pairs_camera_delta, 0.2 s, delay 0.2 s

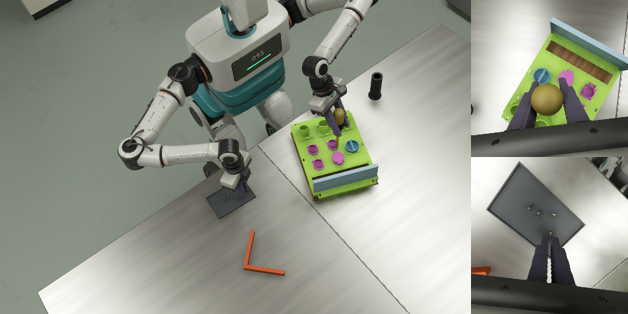R 27 117 1856, 18 53 83, 43 -80 42, 6. L 343 -95 1771, 42 66 63, -62 71 -33, 35. Base. Camera 1663, -14 -52 -85

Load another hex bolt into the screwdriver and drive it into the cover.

R: position x=+2 y=+7 z=+11 rotation rx=-0.2 ry=-0.9 rz=-1.4 grip=-6 | L: position x=-1 y=-3 z=-4 rotation rx=-0.4 ry=-1.3 rz=-2.1 grip=-11 | base forward=+0 left=+0 turn_left=+0.0
